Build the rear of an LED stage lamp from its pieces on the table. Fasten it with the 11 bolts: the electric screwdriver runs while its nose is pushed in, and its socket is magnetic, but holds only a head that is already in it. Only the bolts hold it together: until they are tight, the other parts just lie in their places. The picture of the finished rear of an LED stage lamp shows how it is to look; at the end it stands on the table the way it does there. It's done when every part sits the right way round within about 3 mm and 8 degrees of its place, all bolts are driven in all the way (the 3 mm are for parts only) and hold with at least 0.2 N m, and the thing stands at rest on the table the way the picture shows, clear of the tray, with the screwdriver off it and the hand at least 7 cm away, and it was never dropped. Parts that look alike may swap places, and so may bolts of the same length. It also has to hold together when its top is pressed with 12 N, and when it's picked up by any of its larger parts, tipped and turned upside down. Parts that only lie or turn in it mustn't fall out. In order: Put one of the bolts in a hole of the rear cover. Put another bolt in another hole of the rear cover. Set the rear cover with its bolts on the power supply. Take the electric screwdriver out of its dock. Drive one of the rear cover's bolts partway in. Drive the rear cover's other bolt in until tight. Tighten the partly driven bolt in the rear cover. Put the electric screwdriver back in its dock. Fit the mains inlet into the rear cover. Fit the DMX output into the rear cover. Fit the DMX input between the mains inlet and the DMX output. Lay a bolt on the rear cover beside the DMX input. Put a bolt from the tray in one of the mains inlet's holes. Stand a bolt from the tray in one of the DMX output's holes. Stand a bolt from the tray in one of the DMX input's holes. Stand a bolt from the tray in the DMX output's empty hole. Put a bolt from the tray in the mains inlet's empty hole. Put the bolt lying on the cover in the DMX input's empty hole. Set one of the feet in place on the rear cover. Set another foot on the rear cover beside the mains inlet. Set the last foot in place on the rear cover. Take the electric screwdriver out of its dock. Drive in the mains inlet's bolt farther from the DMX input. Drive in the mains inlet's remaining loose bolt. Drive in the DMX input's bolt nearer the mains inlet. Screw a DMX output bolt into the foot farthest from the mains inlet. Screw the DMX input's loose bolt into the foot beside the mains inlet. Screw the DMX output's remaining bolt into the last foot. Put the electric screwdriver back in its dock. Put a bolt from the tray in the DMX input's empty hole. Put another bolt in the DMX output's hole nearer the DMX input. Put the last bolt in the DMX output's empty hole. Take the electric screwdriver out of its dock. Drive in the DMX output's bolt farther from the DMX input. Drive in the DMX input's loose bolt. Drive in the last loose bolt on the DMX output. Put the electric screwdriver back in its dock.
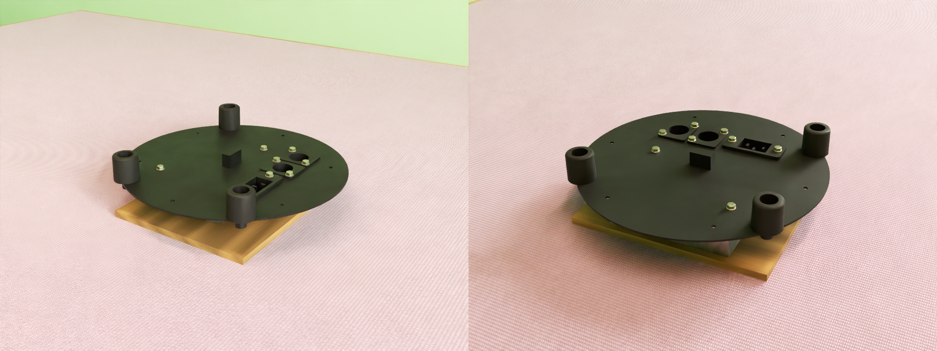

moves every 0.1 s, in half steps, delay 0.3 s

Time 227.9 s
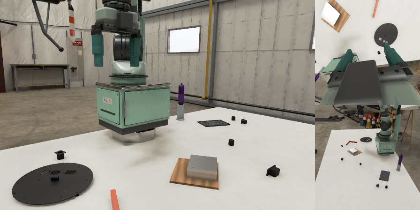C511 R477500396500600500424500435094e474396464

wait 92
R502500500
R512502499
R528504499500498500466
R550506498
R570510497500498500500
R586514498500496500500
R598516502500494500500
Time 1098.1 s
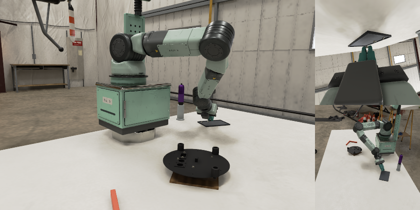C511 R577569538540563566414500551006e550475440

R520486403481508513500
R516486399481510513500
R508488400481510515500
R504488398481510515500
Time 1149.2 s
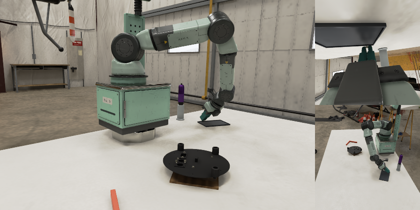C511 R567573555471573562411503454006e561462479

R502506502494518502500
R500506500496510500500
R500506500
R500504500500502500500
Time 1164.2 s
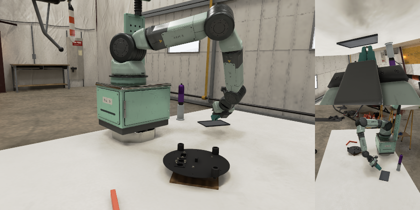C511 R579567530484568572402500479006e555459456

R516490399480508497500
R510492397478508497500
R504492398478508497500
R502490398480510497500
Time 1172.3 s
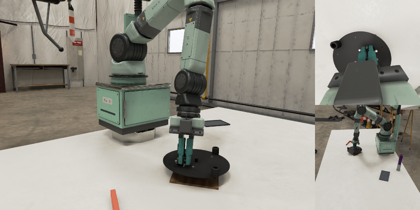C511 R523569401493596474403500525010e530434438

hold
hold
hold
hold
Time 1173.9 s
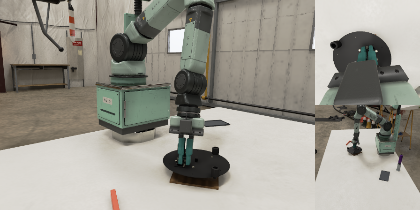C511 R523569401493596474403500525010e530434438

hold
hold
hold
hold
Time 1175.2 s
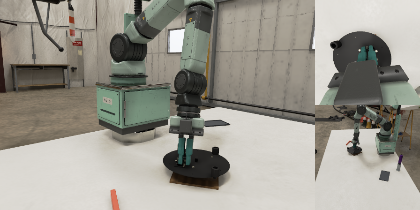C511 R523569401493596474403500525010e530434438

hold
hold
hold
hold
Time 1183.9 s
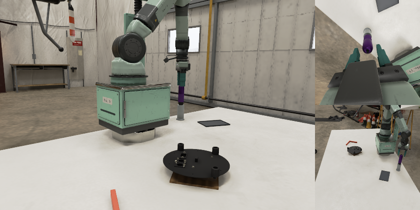C511 R537533572501600500513500401052e523413519

R500528500
R500514500
hold
hold
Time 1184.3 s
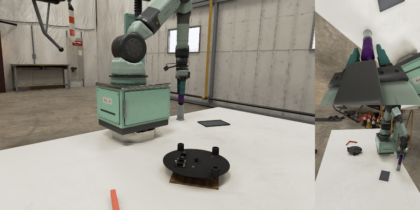C511 R537543572501600500513500401052e526418524

R500500500
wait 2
R500500500500500500460
R500500500500500500460
R500500500500500500460
R500500500500500500466
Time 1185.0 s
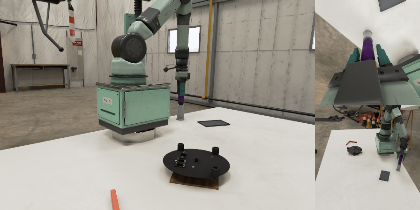C511 R537543572501600500513500401041e526418524

hold
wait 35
R500492500
R500478500
R502452500
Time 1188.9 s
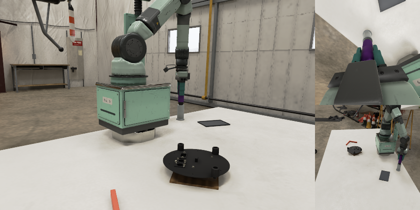C511 R537543571501600500513500401034e526418524

R502426502
R504406498
R508400492
R521412481
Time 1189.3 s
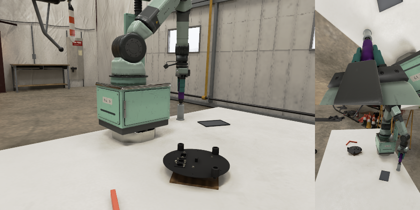C511 R538531571501600500513500401034e523414519

R539432470500502500500
R556454454500504502500
R569476439500504500500
R575490429500506500500
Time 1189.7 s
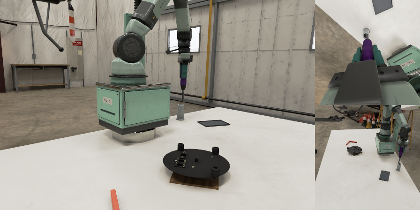C511 R544514566501600500512500401034e516406509

R573494423500506500500e516502455
R568496417500506500500
R562498415500506498500
R558498411
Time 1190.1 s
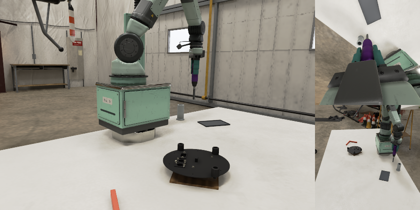C511 R557512553500600500508500400034e518405499

R552498408498504500500
R546498406498506500500
R542500400500506500500
R534502398500506500500
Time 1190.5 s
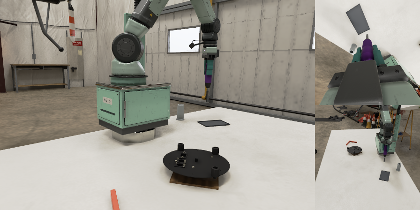C511 R570512534500600500505500400034e519405490

R528502399500506500500
R522502397
R515502395500504500500
R509504391498506500500
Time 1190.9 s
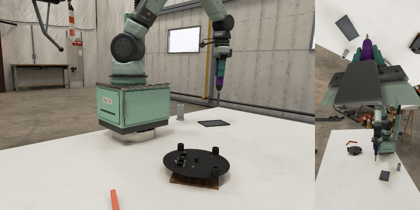C511 R577513512500600500501500400034e519405481

R503502392498506500500
R497502394500506500500
R493504394500506500500e482502453
R487504396500504500500
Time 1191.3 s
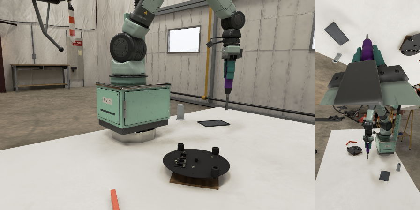C511 R580514489500600500497500400034e517405473

R482504399500504500500
R473506397500506500500
R469508397498506500500
R466510401498506500500
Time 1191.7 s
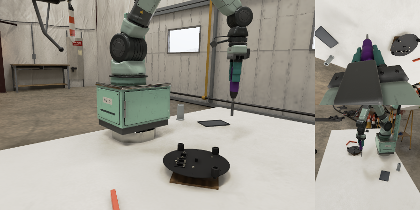C511 R577515466500600500493500400034e513406463

R460510402500506500500
R454508404500504500500
R450506408500504500500
R444508412500506500500
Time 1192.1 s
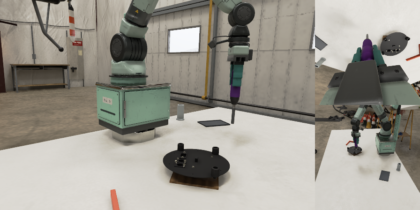C511 R569517444500600500489500401034e508406455

R440510417
R434512421498504500500
R431512423498506500500
R425512425500506500500
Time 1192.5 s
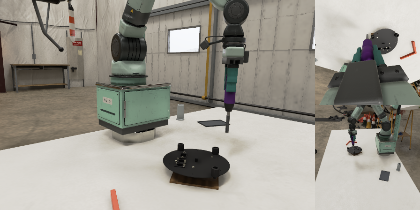C511 R557520425500600500486500401034e501407449

R423514431500504500500
R419516435500504500500
R421518441500504500500e459508472
R434518455500504500500
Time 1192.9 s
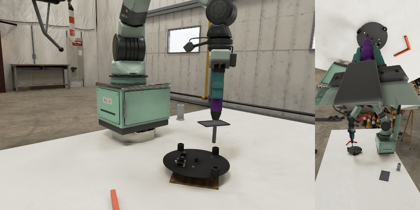C511 R542523409500600500482500402034e493407443

R451518468
R471514481498502502500
R488508493
R498504498
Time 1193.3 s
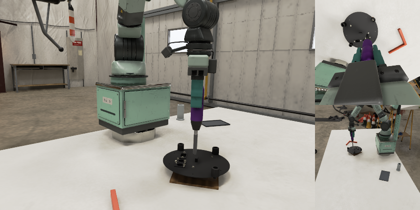C511 R526528398500600500479500402034e486409438

hold
hold
hold
hold
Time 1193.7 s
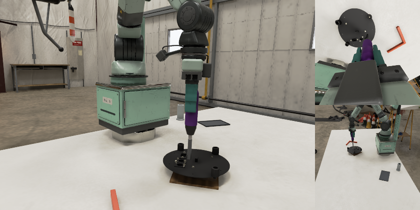C511 R526529398499600499479499402034e486410437

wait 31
R496502502
R492506504
R490508504
R490510504
R492510504
R494508504
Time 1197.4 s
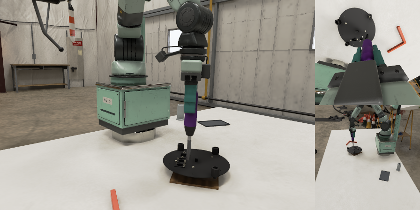C511 R525530399499600499479499402034e486410437

hold
hold
hold
hold
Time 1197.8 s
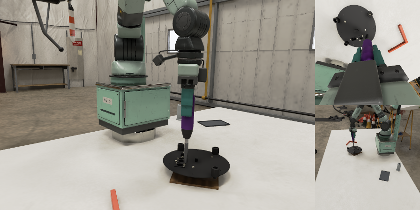C511 R523532399499600499479499402034e486410436

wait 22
R500500500
R500502500
R500504500
R500504500
R500502500
R500498500
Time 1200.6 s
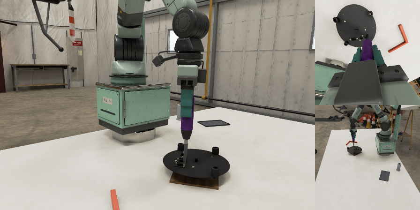C511 R523532399499600499479499402034e486411436

hold
hold
hold
hold
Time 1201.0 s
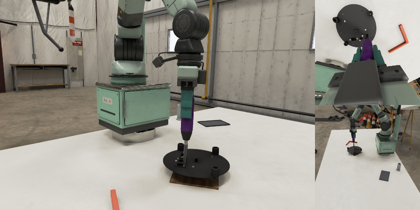C511 R523533399499600499479499402034e486411436

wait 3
R500496500
R500492500
R502490498
R504488498
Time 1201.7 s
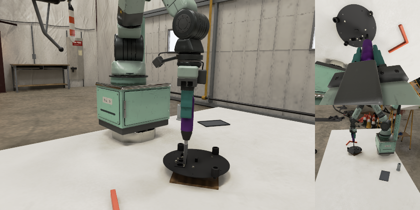C511 R523533399499600499479499402034e486411436

R506486498
R508486498
R508492498
R508496498
